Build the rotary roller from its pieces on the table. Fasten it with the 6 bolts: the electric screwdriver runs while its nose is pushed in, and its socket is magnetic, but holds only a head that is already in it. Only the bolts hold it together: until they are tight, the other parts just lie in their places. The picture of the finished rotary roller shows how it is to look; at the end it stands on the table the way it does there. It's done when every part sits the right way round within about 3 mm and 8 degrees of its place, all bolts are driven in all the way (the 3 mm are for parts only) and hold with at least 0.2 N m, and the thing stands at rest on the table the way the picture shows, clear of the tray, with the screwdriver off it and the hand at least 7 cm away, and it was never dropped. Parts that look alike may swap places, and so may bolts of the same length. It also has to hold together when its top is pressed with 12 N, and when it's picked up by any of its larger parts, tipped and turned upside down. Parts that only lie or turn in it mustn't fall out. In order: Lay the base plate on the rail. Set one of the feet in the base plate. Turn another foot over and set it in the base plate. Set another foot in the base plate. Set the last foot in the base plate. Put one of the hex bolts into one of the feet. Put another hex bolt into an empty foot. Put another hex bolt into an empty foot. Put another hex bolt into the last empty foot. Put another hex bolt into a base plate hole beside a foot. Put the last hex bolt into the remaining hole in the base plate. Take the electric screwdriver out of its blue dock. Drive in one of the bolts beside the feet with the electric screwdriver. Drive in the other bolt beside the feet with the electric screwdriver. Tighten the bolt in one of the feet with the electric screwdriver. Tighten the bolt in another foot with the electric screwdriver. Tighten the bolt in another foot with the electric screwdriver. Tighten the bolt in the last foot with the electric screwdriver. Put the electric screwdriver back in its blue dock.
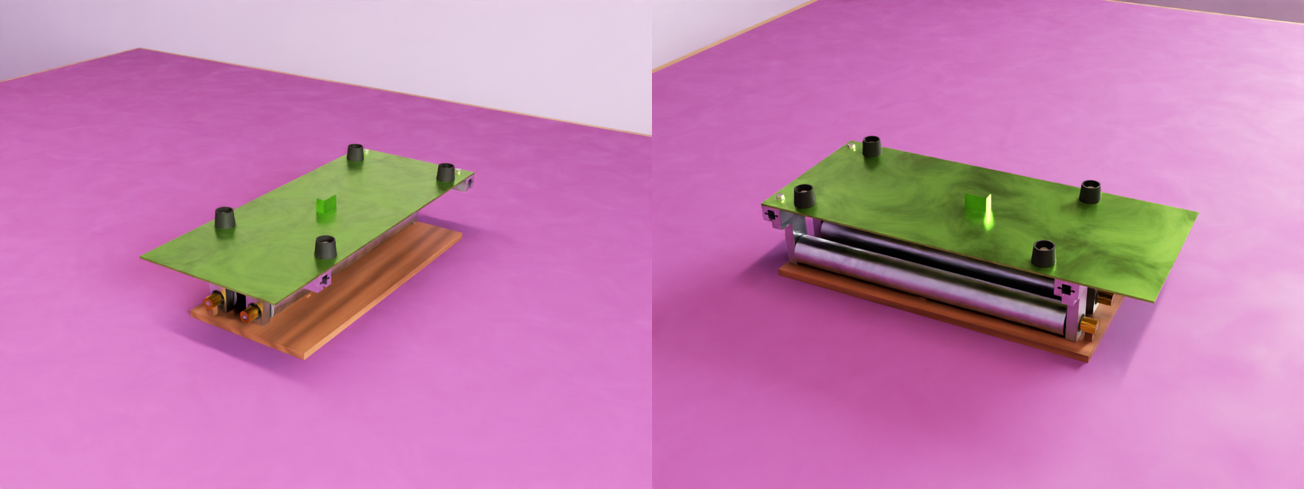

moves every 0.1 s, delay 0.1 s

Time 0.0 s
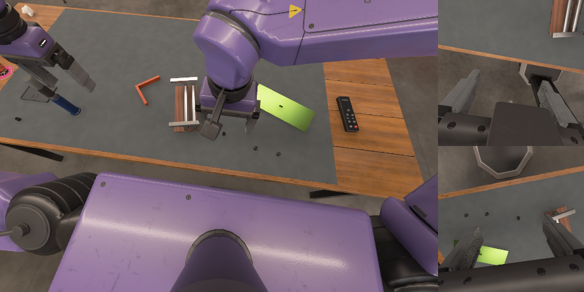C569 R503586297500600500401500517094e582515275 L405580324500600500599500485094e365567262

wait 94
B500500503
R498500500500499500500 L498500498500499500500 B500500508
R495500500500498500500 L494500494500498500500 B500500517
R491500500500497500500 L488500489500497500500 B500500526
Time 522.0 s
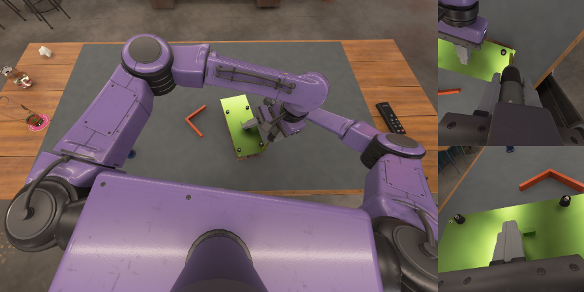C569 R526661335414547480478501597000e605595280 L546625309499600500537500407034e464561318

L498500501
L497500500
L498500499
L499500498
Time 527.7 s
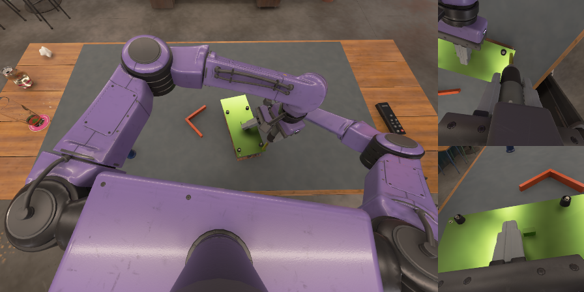C569 R525662335414547480478501597000e605596280 L546626309500600500537500407034e463562318

hold
hold
hold
hold
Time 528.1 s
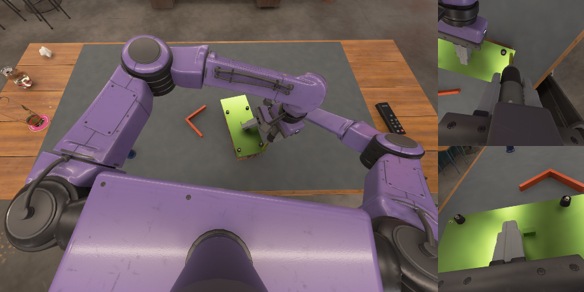C569 R525662335414547480478501597000e605596280 L546626309500600500537500407034e463562318

hold
hold
hold
hold
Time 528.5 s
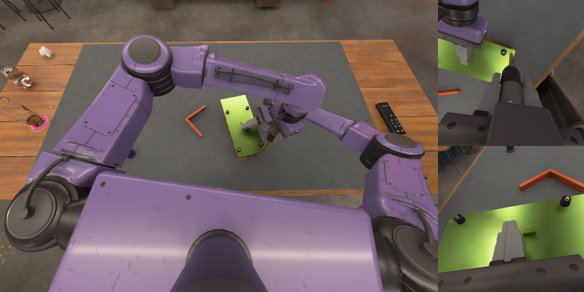C569 R526662335414547480478501597000e605596280 L546626309500600500537500407034e463562318

hold
hold
hold
hold
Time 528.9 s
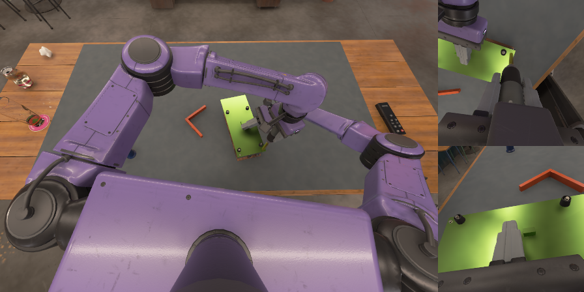C569 R526662335414547480478501597000e605596280 L546626309500600500537500407034e464562318

hold
hold
hold
L500501500
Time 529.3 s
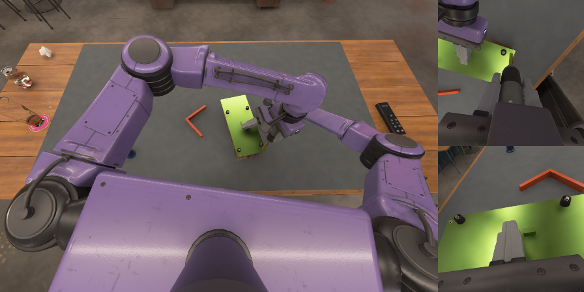C569 R526662335414547480478501597000e605596280 L546626309500600500537500407034e464562318

L499503500
L499504500
L499506500
L500506500
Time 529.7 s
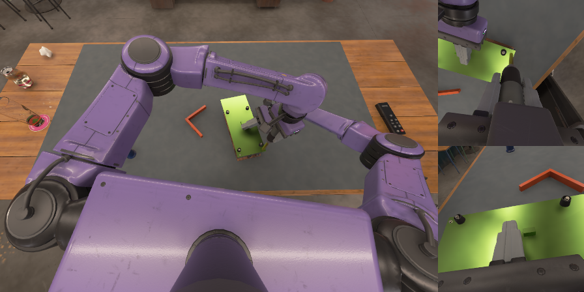C569 R526662335414548480478501597000e605596281 L546626309500600501537501407034e463562318

L500506500
hold
hold
hold
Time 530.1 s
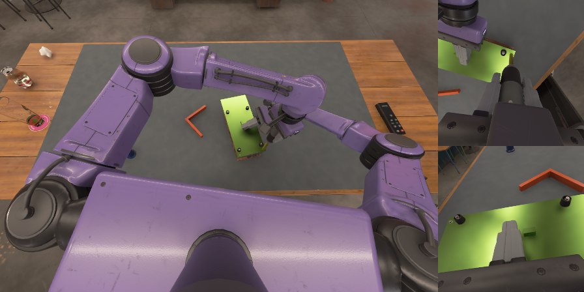C569 R526662335414548480478501597000e605596281 L546627309500600501537501407034e464562318

hold
hold
hold
hold
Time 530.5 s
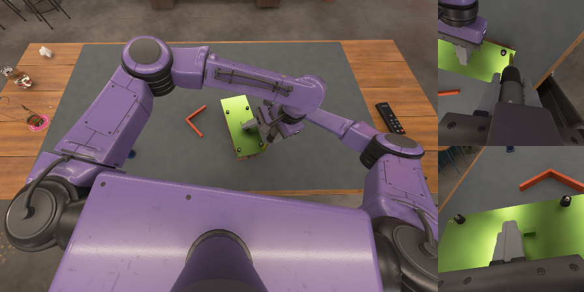C569 R526662335414548480478501597000e605596281 L546627309500600501537501407034e464562318

hold
hold
hold
hold
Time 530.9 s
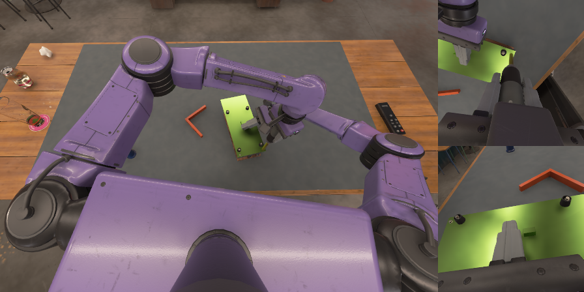C569 R526662335414548480478501597000e605596281 L546627309500600501537501407034e464562318

L500504500
hold
L500505500
hold
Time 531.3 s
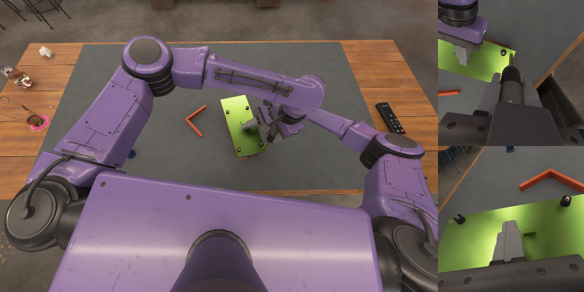C569 R526662335414548480478501597000e605596281 L546627309500600501537501407034e464562318

hold
hold
hold
hold
